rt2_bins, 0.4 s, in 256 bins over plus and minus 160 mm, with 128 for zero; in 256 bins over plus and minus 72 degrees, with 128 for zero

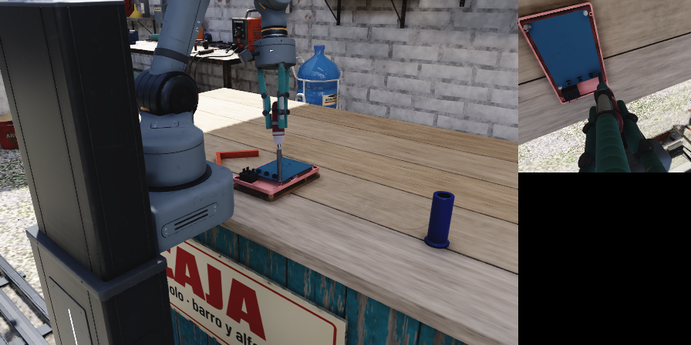R 440 72 934, -18 -21 -96, 52 -85 9, 30. Base. Camera -356 -622 1242, 67 64 -38, 69 -73 -2

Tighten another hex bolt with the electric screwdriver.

0 140 141 122 116 139 127 254 128 128 128
